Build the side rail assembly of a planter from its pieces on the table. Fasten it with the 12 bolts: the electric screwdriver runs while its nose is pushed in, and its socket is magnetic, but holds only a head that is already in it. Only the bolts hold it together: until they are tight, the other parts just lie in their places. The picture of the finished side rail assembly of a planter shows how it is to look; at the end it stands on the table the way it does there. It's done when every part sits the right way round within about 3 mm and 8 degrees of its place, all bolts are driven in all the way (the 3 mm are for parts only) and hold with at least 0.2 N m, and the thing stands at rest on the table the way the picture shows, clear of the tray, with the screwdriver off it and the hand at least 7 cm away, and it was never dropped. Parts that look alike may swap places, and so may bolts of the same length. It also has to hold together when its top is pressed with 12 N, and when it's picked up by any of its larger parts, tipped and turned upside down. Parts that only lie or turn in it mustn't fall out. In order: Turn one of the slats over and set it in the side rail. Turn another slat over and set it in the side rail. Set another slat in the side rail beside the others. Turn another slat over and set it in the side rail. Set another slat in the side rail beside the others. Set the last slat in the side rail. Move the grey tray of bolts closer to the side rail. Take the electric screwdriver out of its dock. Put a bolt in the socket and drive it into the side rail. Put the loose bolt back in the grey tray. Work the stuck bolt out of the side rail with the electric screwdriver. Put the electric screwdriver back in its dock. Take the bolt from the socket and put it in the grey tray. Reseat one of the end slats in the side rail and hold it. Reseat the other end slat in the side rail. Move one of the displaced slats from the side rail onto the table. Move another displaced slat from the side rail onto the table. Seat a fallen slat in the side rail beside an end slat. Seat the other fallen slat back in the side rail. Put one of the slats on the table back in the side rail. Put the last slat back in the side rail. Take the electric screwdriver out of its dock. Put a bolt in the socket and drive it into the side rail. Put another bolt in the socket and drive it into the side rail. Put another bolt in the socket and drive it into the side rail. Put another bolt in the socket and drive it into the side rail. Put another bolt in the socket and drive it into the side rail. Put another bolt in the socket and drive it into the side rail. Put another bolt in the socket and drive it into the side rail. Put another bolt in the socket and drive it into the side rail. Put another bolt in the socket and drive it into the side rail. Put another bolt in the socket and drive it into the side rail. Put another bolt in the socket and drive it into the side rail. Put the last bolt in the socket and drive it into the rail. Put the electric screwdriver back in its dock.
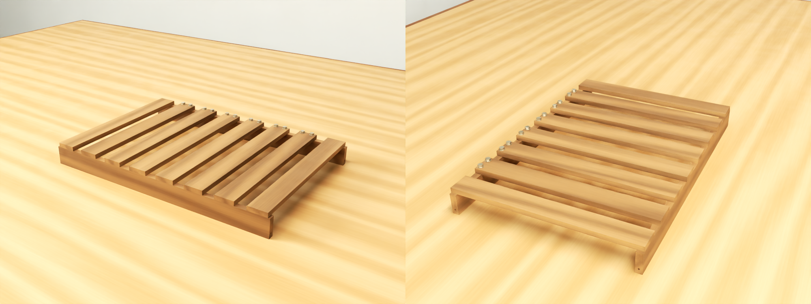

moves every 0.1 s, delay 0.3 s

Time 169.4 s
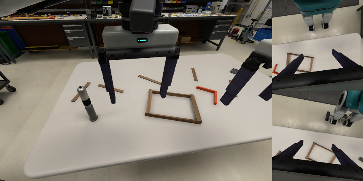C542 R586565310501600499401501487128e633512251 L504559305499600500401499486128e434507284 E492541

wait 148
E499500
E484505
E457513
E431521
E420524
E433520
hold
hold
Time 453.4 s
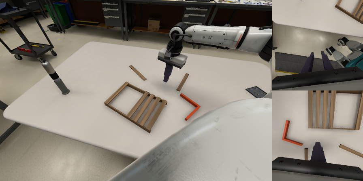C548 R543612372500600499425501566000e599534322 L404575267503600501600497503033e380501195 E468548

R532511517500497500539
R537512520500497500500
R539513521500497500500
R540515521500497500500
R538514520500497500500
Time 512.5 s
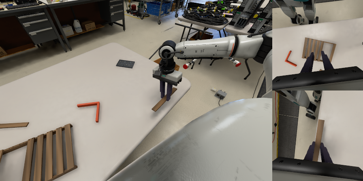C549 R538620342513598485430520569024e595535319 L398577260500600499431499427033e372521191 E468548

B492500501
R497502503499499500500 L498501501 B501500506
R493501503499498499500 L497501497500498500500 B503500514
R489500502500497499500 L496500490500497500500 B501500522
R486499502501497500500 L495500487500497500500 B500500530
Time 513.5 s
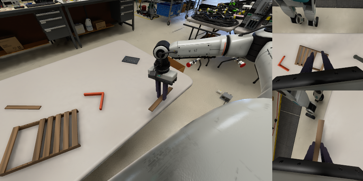C547 R528618350515598487425520563024e585533331 L395575258499600499437499422033e372521187 E468548

R488500501500497500500 L497500489500498501500 B500500568
R489500501500497500500 L497500490499498500500 B500500573
R490500501 L497500492499498500500 B500500576
R492500501500498500500 L498500493500498500500 B500500578
R494499500 L499499494 B500500580
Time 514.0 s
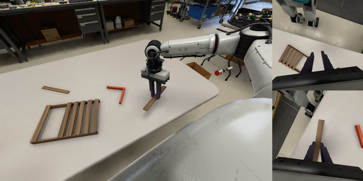C548 R529621349515598487422519559024e587536331 L401578249499600500441499419033e381525178 E468548

R495500500 L499500496500499500500 B500500582
R496500501501499500500 L499500497 B500500582
L499500498 B500500581
R500500500 L500500500 B500500579
R502500499 L501500502 B500500577
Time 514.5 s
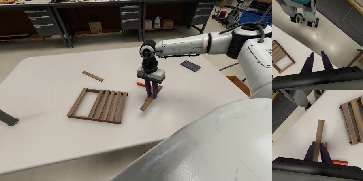C549 R519622348516598488420520556024e577537333 L395579244500600499444499417033e377528173 E468548

R504500499500501501500 L501500503 B500500574
R506500500 L501500504500501500500 B500500570
R507500500500502500500 L502500506500502500500 B500500565
R509500499500502500500 L502500508 B500500560
R510500498500502500500 L503500509500502500500 B500500554
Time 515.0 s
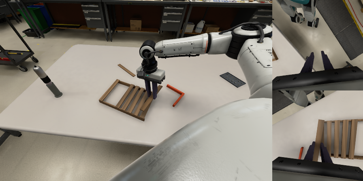C548 R517622348515598488419519556024e576537332 L393579244500600499445499417033e375527173 E468548

R511500499500503500500 L504500509500503500500 B500500548
R513500499500503500500 L504500510500503500500 B500500540
R514500498500503500500 L504500512499503500500 B500500533
R515500497500503500500 L504500513499503500500 B500500525
R516500497499503500500 L505500513500503500500 B500500517
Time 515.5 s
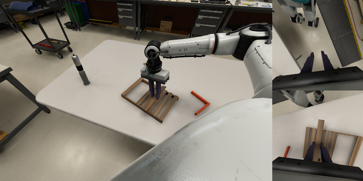C549 R528621350515598487423519560024e586536332 L399578253500600499440499420033e378525182 E468548

R516500497499504500500 L505500513501503500500 B500500509
R516500497500504500500 L506499513500504500500 B504500503
R514500497500503500500 L505499512500503500500 B516500500
R509501499 L503501509500502500500e501495508 B532500500
R503502501499501499500 L500502506 B545500501
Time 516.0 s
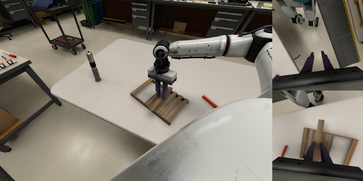C548 R537621345513598486427520566024e594536324 L400578257500600499435499424033e376524188 E468548

R500501501 B552500501
B552500500
R501499500 L500500500 B545500500
B533500501
R500499499 B517500501
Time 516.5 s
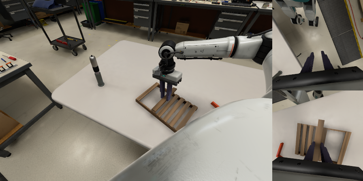C548 R537619345513598485430520569024e593535322 L398576262500600499432499427033e371521193 E468548

R501499498e500496500
hold
hold
L500501501
R499500501500500500500
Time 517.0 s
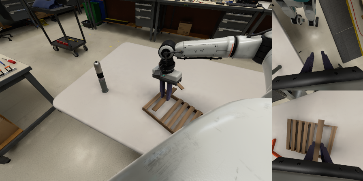C548 R541622344514598485430520568024e597537322 L401579261500600499432499427033e375523192 E468548

hold
R500500500
hold
hold
hold
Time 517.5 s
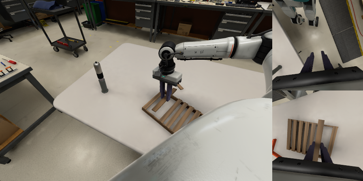C548 R541623345513598485430520568024e597538322 L401580262500600499432499426033e375524193 E468548

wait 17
R500502500
R502506499
R504511499500501500500
R505516499
R505517499500501500500
R505514499
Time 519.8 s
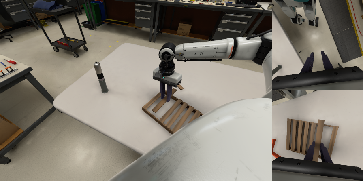C548 R541625345513598485430520568024e597538322 L401580262500600499432499426033e375524193 E468548

R504509499
R502505499
hold
hold
hold
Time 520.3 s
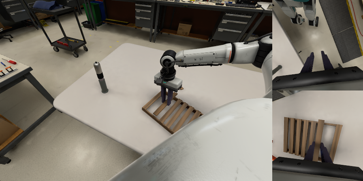C548 R544632344513598485431520569024e597540322 L401580262500600499432499426033e375524193 E468548

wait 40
R500502500
R501505501500501500500
R502511501
R501515501
R500515501
R501512501
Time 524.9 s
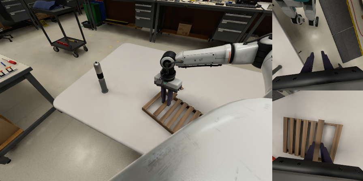C548 R544633344513598485431520570024e597541322 L401580262500600499432499426033e375524193 E468548

R501508500
R500504500
hold
hold
hold
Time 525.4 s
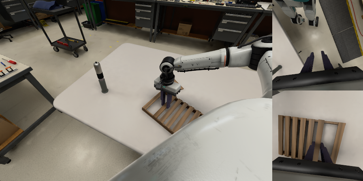C548 R544640345513598485431520570024e596543323 L401580262500600499432499426033e375524193 E468548

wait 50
R499500499500500501514
R499500499500500501509
hold
hold
hold
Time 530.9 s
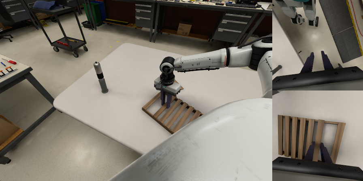C548 R544640345513598485431519570024e596543323 L401580262500600499432499427033e375524193 E468548

hold
hold
R500497501
R500494501
R501487501
R502479502500502499519
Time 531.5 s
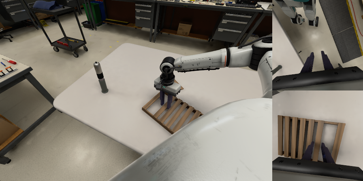C548 R544640344512598485431519570033e596543322 L401580262500600499432499426033e375524193 E468548

R505476507501508499500
R508478513503514499500
R513485520504521499500
R516494527505528498500
R519500530505532498500
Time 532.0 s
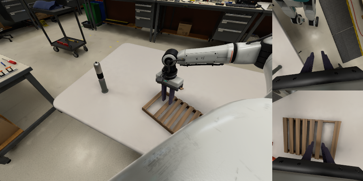C548 R546630347512598486437519576041e599541321 L401580262500600499432499426033e375524193 E468548

R519503530506532499500
R519502529506532499500e502497499
R518501529506533499500
R518500530505533499500
R518501530505532500500
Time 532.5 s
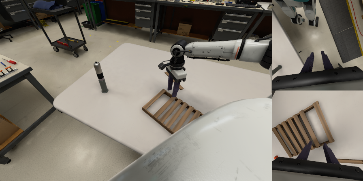C548 R555628361507599490487511599052e602540319 L401580262500600499432499427033e375524193 E468548

R519501531505532500500
R520501530504532500500
R519501530504532501500
R520502529504533501500
R519502527504531501500
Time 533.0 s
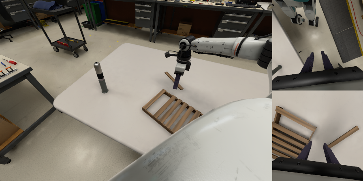C548 R565628375504600494543503590052e600540320 L401580262500600499432499426033e375524193 E468548

R517501526503528501500
R512501521502522501500
R509501514502515500500
R505500507502508500500
hold
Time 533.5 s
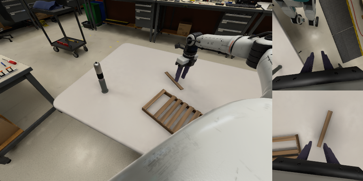C548 R575629391499600499588501547052e595542323 L401580262500600499432499426033e375524193 E468548

R501500501
hold
hold
hold
hold
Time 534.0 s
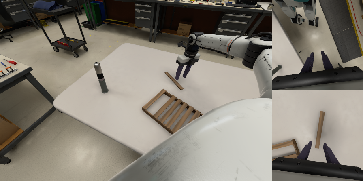C548 R577629394499600501593501537052e594543324 L401580262500600499432499426033e375524193 E468548

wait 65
R500501500500500500496
R500504500
R500509500
R500517501
R501523501
R501525502e489508505
R501524502
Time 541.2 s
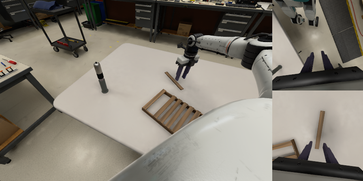C548 R577632394499600501593501537048e593543324 L401580262500600499432499426033e375524193 E468548

R500520501
R500516500
R500509501
R500505501
hold
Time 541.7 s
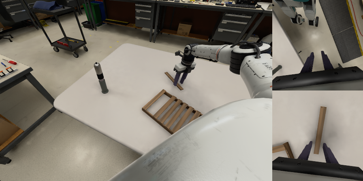C547 R576643394499600501592501538048e587547327 L402579260500600499433499426033e376522190 E468548

R500501500
R500500500500500500460
R500500500500500500460
R499500500500500500460
hold
R500500500500500500460
R500500500500500500476
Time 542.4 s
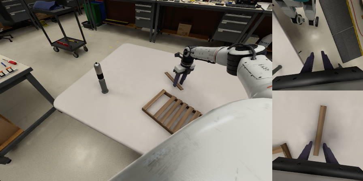C547 R576645394499600501592501538048e586549327 L401579260500600499433499426033e376522190 E468548

hold
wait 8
R500497499
R500492499
R500484499
R499475498499501500500
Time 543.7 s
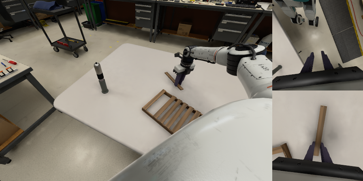C547 R576645394499600501592500538024e586549327 L401579260500600499433499426033e376522190 E468548

R496472494499503499500
R490474488499507499500
R482482480498513498500
R474490472497518498500
R469496466497521497500
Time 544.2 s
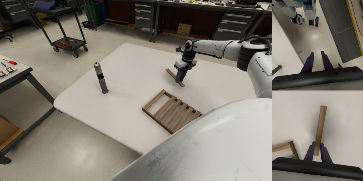C547 R575634392500600501594500535024e591543325 L401579260500600499433499426033e376522190 E468548

R466498463498523497500
R465499462498524496500
R464499461497524496500e496496503
R464501461498524496500
R465502461498524496500
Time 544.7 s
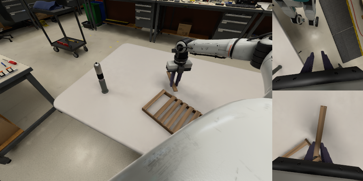C547 R559630375505600497600495499024e597539322 L402579260500600499433499426033e376522190 E468548

R466502461498524495500
R466502462499523495500
R468502464499522495500e482499510
R470501467499521495500 Le500503500
R476501474500517496500e484500509
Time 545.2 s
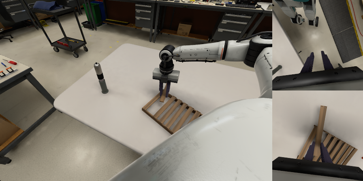C547 R539630353512599491589485456024e593539324 L401579260500600499433499426033e376522190 E468548

R485500482500511497500 Le500503500
R491498491499506499500e494499503
Le500498500
Re501503499
hold
